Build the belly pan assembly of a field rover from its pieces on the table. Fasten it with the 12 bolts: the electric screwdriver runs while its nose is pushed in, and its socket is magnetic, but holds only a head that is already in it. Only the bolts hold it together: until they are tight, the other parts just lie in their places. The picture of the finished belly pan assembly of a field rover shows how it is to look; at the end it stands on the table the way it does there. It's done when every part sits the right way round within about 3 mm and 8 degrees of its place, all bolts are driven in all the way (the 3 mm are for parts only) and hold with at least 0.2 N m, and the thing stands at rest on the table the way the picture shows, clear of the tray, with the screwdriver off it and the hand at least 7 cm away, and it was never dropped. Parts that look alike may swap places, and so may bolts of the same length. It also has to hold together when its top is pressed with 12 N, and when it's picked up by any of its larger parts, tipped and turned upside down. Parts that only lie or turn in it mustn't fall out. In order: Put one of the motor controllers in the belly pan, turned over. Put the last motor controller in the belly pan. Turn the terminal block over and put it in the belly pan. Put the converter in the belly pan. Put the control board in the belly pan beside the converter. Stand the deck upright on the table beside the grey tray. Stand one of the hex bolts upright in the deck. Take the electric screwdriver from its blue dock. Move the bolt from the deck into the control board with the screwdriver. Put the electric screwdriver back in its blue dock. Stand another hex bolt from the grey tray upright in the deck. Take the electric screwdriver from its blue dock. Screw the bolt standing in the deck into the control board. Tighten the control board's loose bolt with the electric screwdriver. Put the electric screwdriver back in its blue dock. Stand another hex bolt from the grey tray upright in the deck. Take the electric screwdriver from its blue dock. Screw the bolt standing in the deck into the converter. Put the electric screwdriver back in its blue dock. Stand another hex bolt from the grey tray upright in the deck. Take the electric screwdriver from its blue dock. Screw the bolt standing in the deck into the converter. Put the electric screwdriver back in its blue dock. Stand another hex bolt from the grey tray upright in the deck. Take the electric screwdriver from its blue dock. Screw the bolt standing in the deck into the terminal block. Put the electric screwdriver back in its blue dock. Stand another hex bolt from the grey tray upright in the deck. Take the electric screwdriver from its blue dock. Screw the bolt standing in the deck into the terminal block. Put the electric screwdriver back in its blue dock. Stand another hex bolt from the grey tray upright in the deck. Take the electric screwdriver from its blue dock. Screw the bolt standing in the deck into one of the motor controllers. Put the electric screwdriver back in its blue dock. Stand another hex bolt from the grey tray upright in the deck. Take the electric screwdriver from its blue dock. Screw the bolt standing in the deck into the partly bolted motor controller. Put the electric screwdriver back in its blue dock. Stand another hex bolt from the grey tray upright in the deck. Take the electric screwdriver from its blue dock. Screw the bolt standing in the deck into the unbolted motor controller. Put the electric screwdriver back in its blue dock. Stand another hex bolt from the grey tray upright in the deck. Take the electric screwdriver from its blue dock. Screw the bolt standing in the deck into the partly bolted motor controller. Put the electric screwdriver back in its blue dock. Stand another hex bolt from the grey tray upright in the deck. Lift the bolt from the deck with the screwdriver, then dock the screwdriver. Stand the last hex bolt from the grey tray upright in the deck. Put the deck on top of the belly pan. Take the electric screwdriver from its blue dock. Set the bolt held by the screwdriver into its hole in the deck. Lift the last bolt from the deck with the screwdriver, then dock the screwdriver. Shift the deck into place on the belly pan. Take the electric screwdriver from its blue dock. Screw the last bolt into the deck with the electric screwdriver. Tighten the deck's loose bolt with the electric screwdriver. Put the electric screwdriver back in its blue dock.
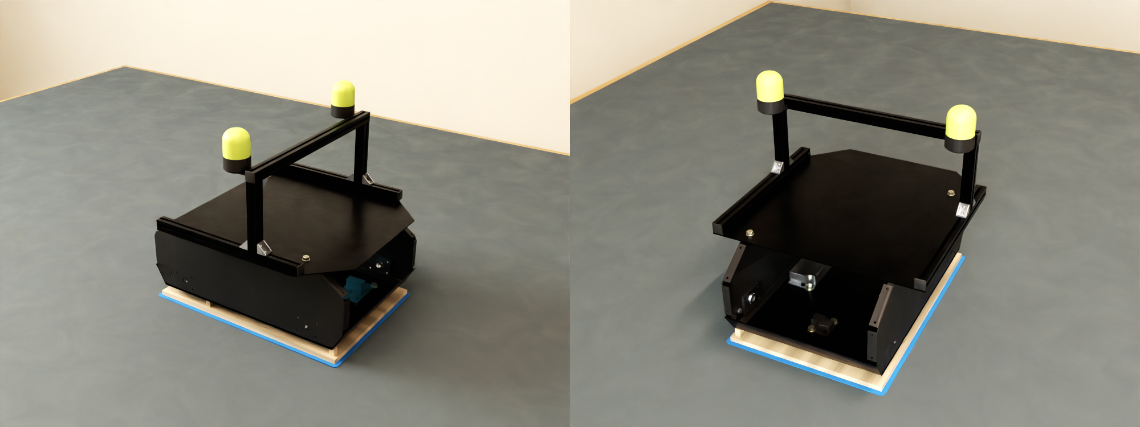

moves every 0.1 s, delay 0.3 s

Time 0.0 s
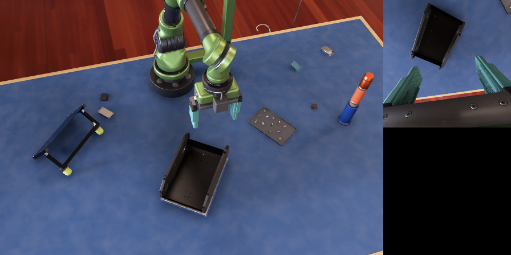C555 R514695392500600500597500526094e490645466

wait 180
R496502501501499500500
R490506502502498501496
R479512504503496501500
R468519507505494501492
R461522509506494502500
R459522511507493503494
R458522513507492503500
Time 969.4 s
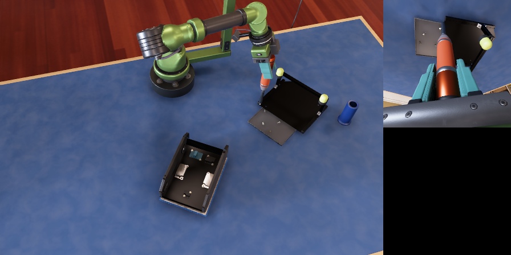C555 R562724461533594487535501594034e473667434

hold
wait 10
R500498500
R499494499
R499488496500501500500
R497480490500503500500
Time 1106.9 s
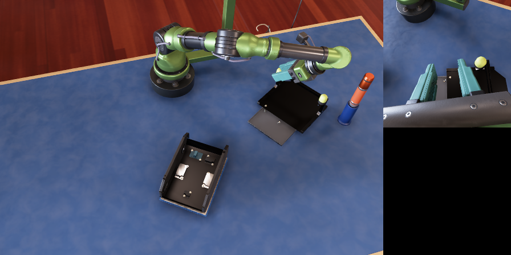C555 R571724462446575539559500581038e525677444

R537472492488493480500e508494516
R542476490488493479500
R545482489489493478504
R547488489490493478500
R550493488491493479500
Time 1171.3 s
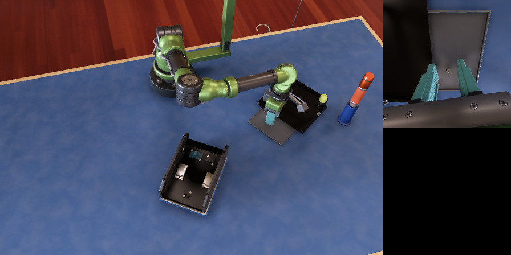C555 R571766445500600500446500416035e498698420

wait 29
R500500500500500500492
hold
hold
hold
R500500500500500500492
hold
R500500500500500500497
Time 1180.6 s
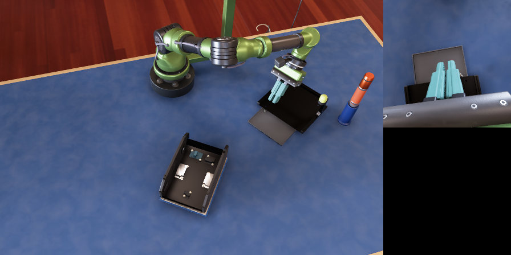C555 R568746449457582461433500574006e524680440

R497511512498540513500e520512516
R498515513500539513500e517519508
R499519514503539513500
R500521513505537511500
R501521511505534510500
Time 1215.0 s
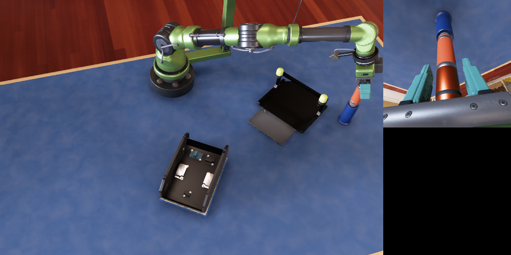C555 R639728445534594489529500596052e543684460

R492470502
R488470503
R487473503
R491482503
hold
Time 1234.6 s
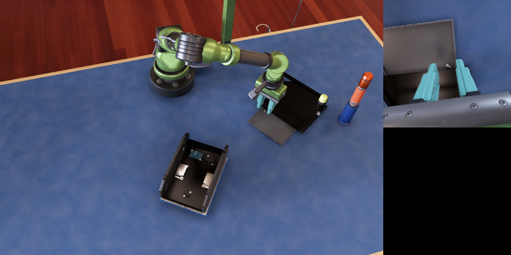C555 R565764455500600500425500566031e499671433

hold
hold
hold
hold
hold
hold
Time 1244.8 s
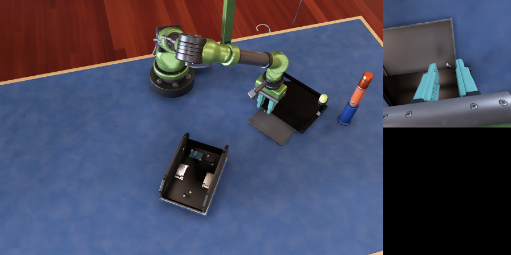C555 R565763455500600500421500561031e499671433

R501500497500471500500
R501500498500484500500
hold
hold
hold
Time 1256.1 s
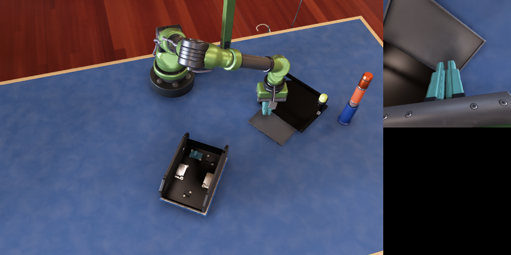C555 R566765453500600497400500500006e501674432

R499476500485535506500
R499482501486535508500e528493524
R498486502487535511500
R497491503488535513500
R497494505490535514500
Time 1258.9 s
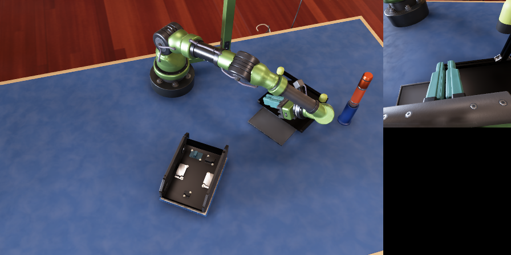C555 R566761464434543561568500573006e538699444

R500504501
R500503500
R500502500
R501502500
R501502500
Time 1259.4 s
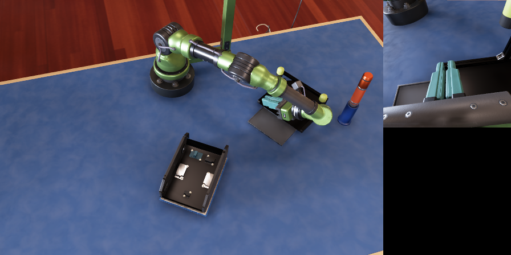C555 R566764464434543561568500573006e538700443

R500502500
hold
R500502500
R500503500
hold
hold
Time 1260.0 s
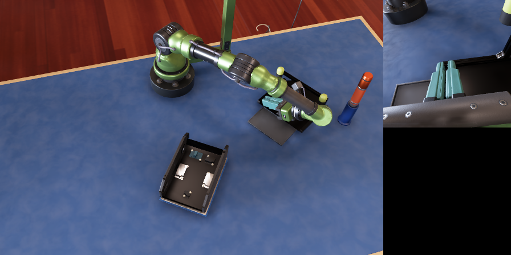C555 R566764464434543561568500573006e538701443

hold
hold
R500500500500500500505
hold
hold
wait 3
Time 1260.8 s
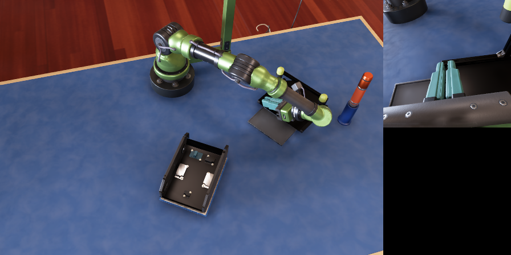C555 R566765464434543561568500573006e538701443

hold
R499498500
R499495500
R500492500
R501490500500500500509
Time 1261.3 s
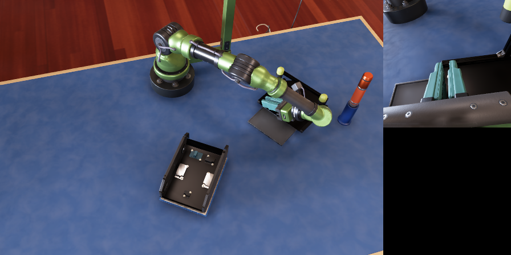C555 R566765464434543561568500573011e538701443

R500489500
R500490501500500500523
R500493501
hold
R501499500
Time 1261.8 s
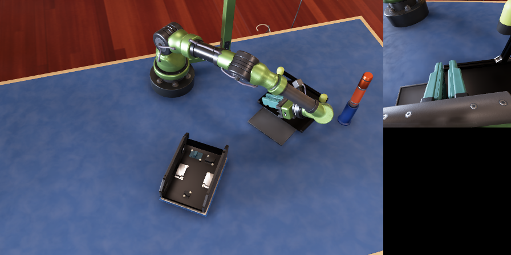C555 R566761464434544561568500573011e537698444

hold
R500500500
hold
hold
hold
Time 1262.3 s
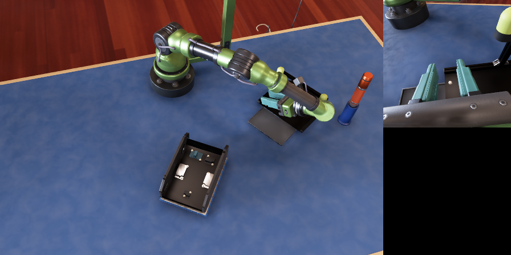C555 R566759464434544561568500573034e537697444

hold
hold
hold
hold
hold
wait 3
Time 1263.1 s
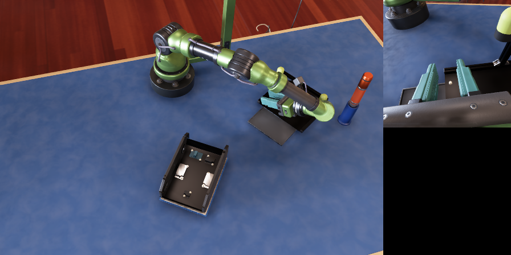C555 R566759464434544561568500573034e537697444

hold
hold
hold
hold
hold
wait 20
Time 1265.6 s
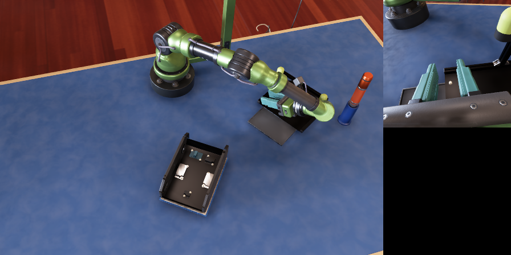C555 R566759464434544561568500573034e537697444

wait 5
R500497500e497499497
R501491501499500498500
R504483502496500496504
R508473504492500493500
R511467506489500489503
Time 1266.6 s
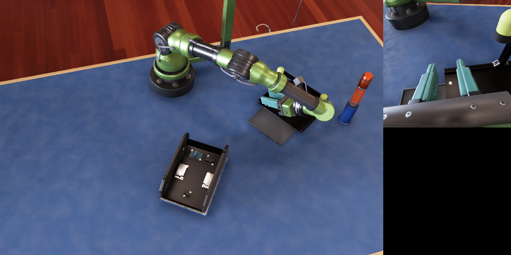C555 R566758464434544561568500573034e537697443

R515466508486500485500
R520469509483500482500
R523474510480500480500
R525481511479500479504e483465520
R526489511479500478500
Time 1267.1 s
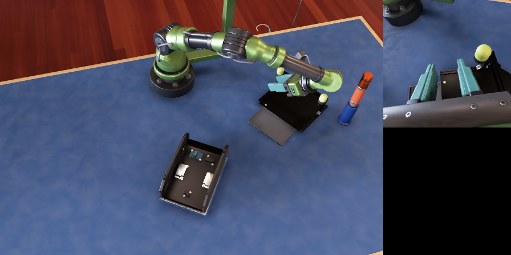C555 R572742468446568550568501573037e531680447

R526498510479501478506
R525508510479501479500
R522514508481500482507
R516514506486500486500
R510510504492500491500
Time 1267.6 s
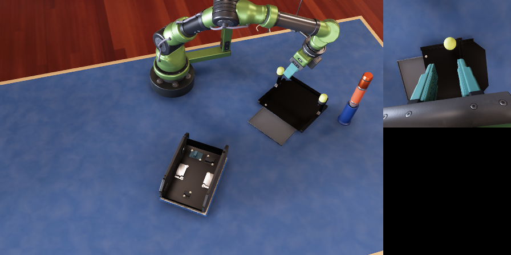C555 R586736473480597516569503572041e523661459

R505505501
R501502500499500499500
hold
hold
hold
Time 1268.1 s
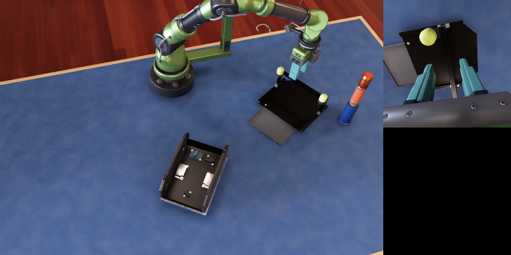C555 R592742476497600497570504572044e522657465

hold
hold
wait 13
R504502496500500500489
R512509489
R517516485500500500486
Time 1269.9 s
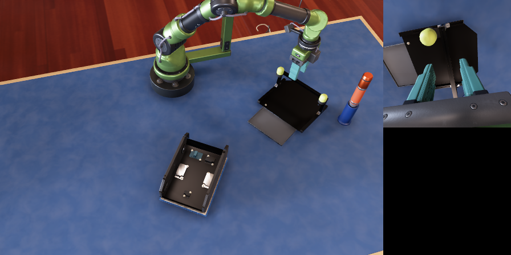C555 R592742476498600497570504572044e522657465

R514519487
R508518492
R503516497
R501512499
R500506500
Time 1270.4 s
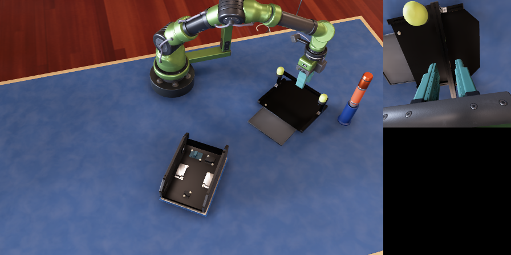C555 R598749470497600497570504572030e527663462

hold
hold
R500499500500500500470
hold
hold
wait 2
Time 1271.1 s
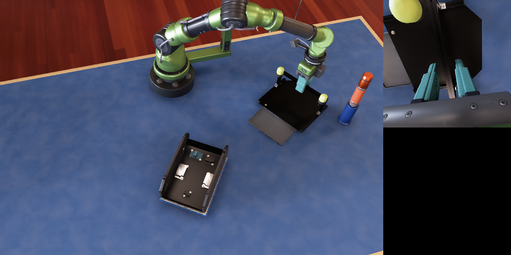C555 R598753470498600497570504572030e529665462

hold
hold
hold
hold
hold
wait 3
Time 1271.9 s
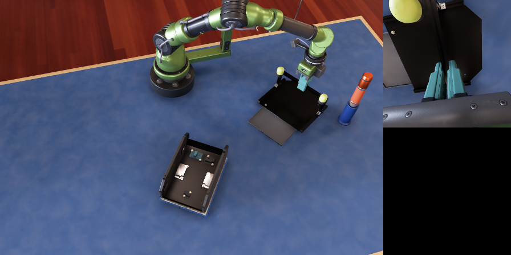C555 R598752470498600497570504572010e529665462

hold
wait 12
R500499500
R500495501
R499489499e496497499
R496482496
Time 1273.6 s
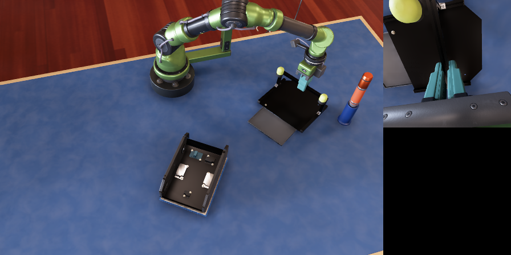C555 R598752470498600497570504572010e529665462

R491476491500499500500
R485472485500497500500
R480472479500496501500
R477474476500496500500
R475475475500496500500
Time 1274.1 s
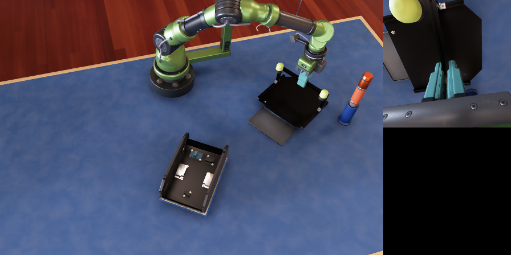C555 R595744467498600497568503573010e525661461

R473476475500495500500
R471478476500495501500
R469480476500495501500e471487504
R467482476500495500500
R465484475500495500500
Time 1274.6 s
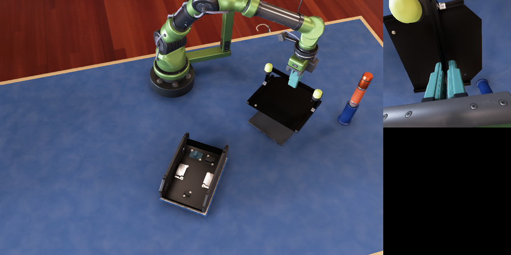C555 R582730454499600498562503579010e510652462

R465486475500495500500
R465488476500495501500
R464489478500494501500
R462489480501494500500
R461489482500494500500
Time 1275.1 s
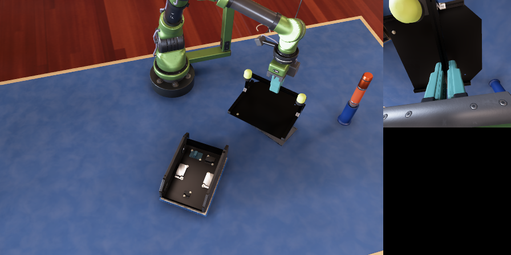C555 R563721440499600498554502584010e494645467

R460491484500494501500
R459494485500494501500
R458497485500494500500
R457500486500494500500
R457504488501494501500
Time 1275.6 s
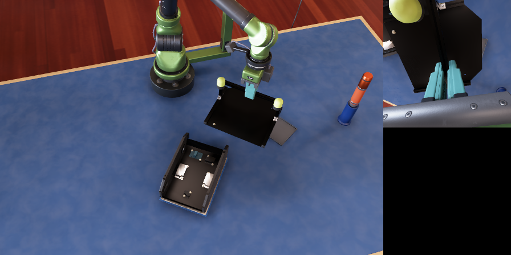C555 R542716430499600499544501590010e486640480

R458508490501494501500
R460511491500494500500
R466511493500495500500
R476508496500496501500
R486505498
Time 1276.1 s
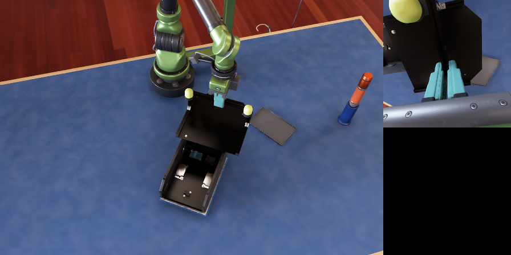C555 R518719424500600500533500594010e485639490

hold
hold
hold
hold
hold
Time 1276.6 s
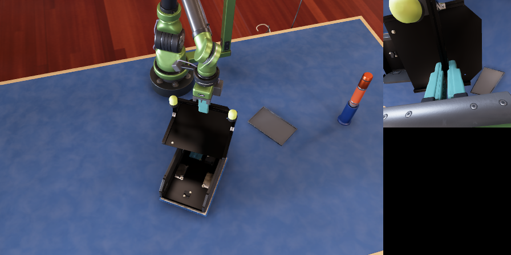C555 R509722422499600500528500596010e485639491

hold
hold
hold
hold
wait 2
R500500499
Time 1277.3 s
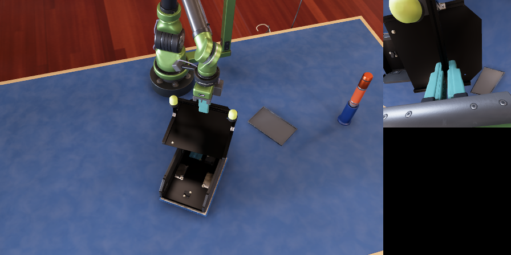C555 R509722422499600500528500596010e485639491

R499500495
R499500489
R498501482
R498501475
R497501469
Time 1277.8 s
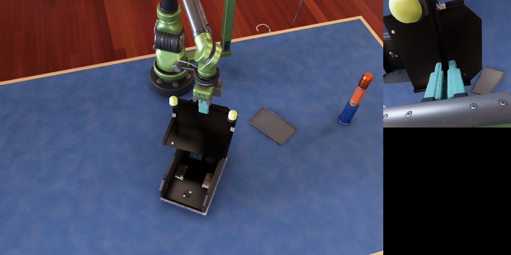C555 R509722422499600500528500596010e484639490

R495502467
R495503467e488509467
R495504468
R496506474499500499500
R498508482
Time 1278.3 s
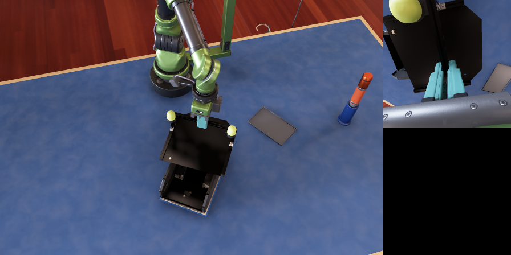C555 R507723407499600500528500596010e480641475

R500509490
R501508496
R501507500
R500505501
R500502500
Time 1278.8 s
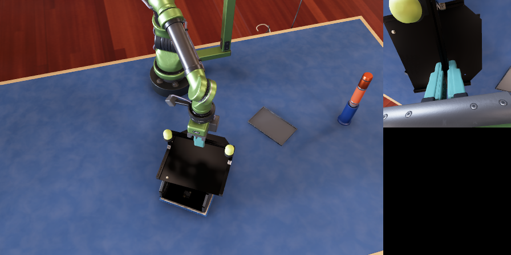C555 R506727395500600500528500596010e476646463

R500501500
hold
hold
hold
hold
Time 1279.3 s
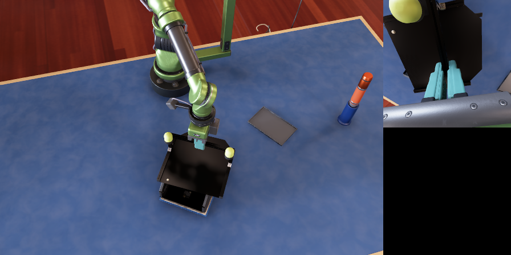C555 R506729395500600500528500596010e476646462

hold
hold
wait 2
R500500500
R499498500
R499497500
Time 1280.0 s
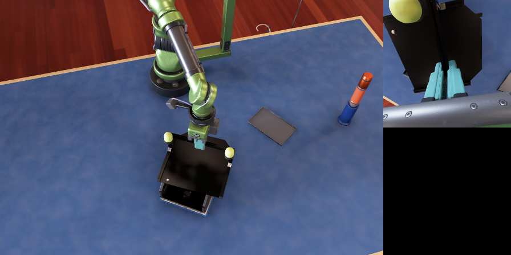C555 R506729395500600500528500596010e476646462

R499498500
hold
R500501500
R500502500
hold
hold
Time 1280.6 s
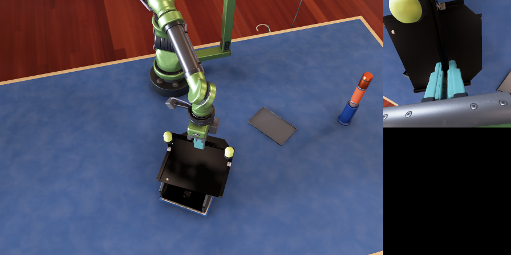C555 R506729395500600500528500596010e476646462

hold
hold
hold
hold
hold
R500501500500499500520
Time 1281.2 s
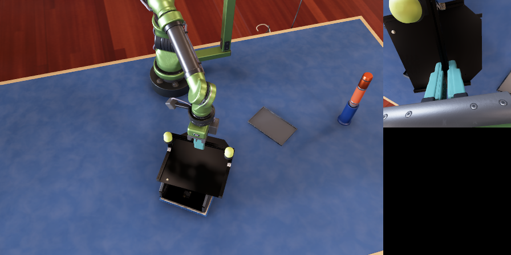C555 R506729395500600500528500596010e476646462

hold
hold
hold
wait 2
R500499500
R500493501
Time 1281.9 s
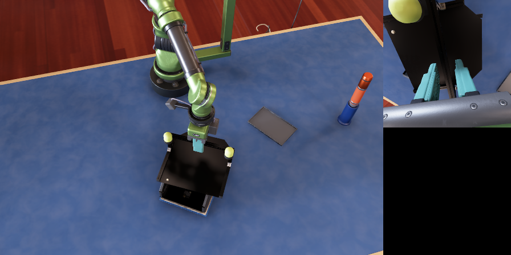C555 R506730395500600500528500596030e476646462

R499485501
R493481502
R485480504
R482483505
R482487505
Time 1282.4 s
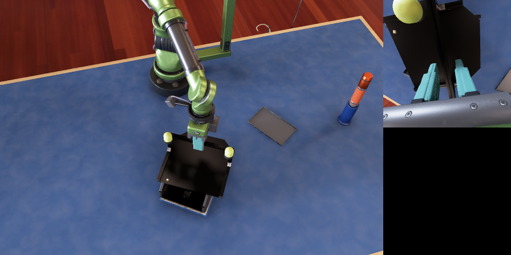C555 R506726395500600500527500596030e476645463

R488493503
R496498501
hold
hold
hold
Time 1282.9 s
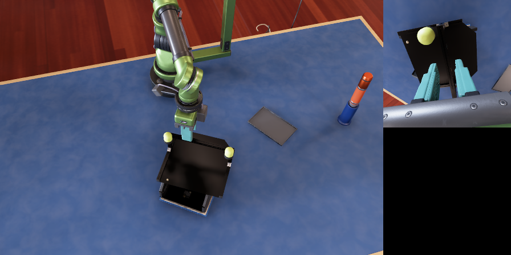C555 R498718397500600499528501596030e476643470

hold
hold
hold
hold
hold
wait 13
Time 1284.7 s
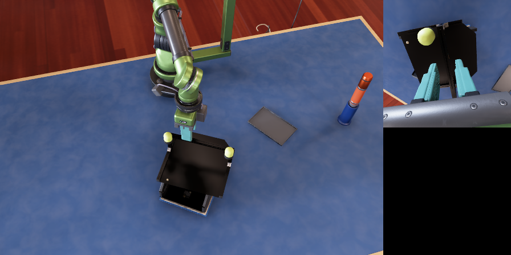C555 R497718397500600500527500596030e476643470

hold
hold
hold
hold
hold
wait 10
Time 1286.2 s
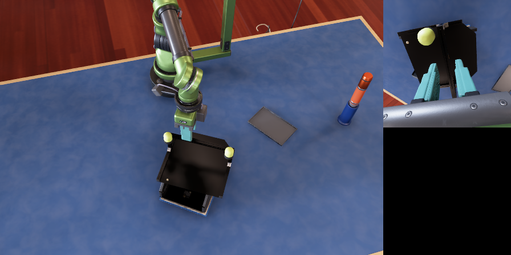C555 R497718397500600500527500596030e476643470

hold
hold
hold
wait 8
R501500500500500500504
R506497499
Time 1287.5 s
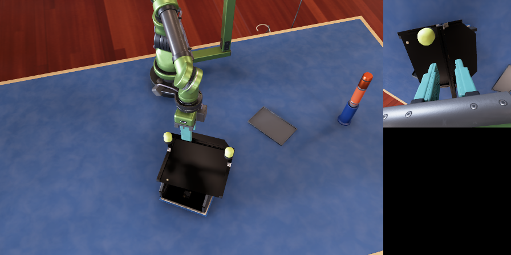C555 R497718397500600500527500596030e476643470

R513493499500500499500
R525489499500500498500
R535485498499500498500
R541484498499500497500
R544484500499501496500
R546485502499501497500
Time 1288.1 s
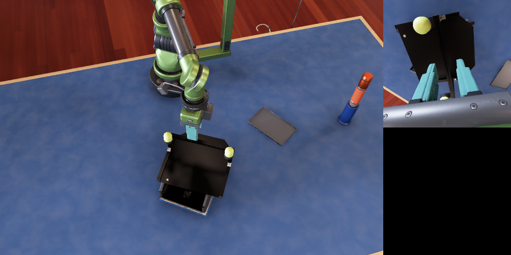C555 R504716397502600500528500596034e477643469

R547486503499500497503
R547489504499500496500
R547490506499500496505
R547492508499500496500
R546493509499500497504
